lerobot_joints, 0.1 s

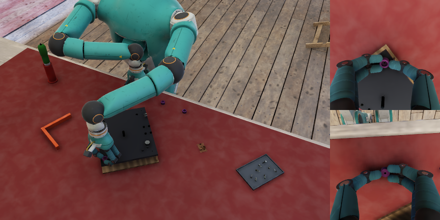R joints 116 18 -83 115 83 -84 32, 278 97 4, 0 0 -100, 0 100 0, 11, tips 0 -16 129, 12 13 131, -12 12 131. L joints 115 46 -82 52 -85 85 -58, 679 197 53, 2 3 -100, 0 -100 -3, 11, tips 0 16 129, 12 -13 131, -12 -12 130. Torso joints 355. Base. Camera 1140 656 918, -64 -31 -70, -44 90 1
{"right_j1.pos": 116.3, "right_j2.pos": 18.3, "right_j3.pos": -83.0, "right_j4.pos": 115.0, "right_j5.pos": 83.4, "right_j6.pos": -84.2, "right_j7.pos": 32.0, "right_grip.pos": 8, "right_thumb_x.pos": 0.0, "right_thumb_y.pos": -15.5, "right_thumb_z.pos": 129.1, "right_index_x.pos": 11.5, "right_index_y.pos": 12.5, "right_index_z.pos": 130.6, "right_middle_x.pos": -11.5, "right_middle_y.pos": 12.0, "right_middle_z.pos": 130.7, "left_j1.pos": 115.0, "left_j2.pos": 46.0, "left_j3.pos": -82.1, "left_j4.pos": 52.5, "left_j5.pos": -85.2, "left_j6.pos": 85.4, "left_j7.pos": -58.4, "left_grip.pos": 9, "left_thumb_x.pos": 0.0, "left_thumb_y.pos": 15.6, "left_thumb_z.pos": 129.4, "left_index_x.pos": 11.5, "left_index_y.pos": -12.9, "left_index_z.pos": 130.9, "left_middle_x.pos": -11.5, "left_middle_y.pos": -12.2, "left_middle_z.pos": 130.4, "t1.pos": 355.4, "forward.pos": 0.0, "left.pos": 0.0, "turn_left.pos": 0.0}

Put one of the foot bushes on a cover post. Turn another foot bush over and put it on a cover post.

{"right_j1.pos": 116.2, "right_j2.pos": 18.3, "right_j3.pos": -83.0, "right_j4.pos": 115.0, "right_j5.pos": 83.4, "right_j6.pos": -84.1, "right_j7.pos": 32.0, "right_grip.pos": 0, "right_thumb_x.pos": 0.0, "right_thumb_y.pos": -13.5, "right_thumb_z.pos": 128.4, "right_index_x.pos": 11.5, "right_index_y.pos": 9.6, "right_index_z.pos": 128.7, "right_middle_x.pos": -11.5, "right_middle_y.pos": 10.2, "right_middle_z.pos": 129.9, "left_j1.pos": 114.8, "left_j2.pos": 46.0, "left_j3.pos": -82.1, "left_j4.pos": 52.5, "left_j5.pos": -85.2, "left_j6.pos": 85.2, "left_j7.pos": -58.4, "left_grip.pos": 6, "left_thumb_x.pos": 0.0, "left_thumb_y.pos": 14.3, "left_thumb_z.pos": 128.3, "left_index_x.pos": 11.5, "left_index_y.pos": -10.8, "left_index_z.pos": 130.0, "left_middle_x.pos": -11.5, "left_middle_y.pos": -10.2, "left_middle_z.pos": 129.9, "t1.pos": 355.4, "forward.pos": 0.0, "left.pos": 0.0, "turn_left.pos": 0.0}
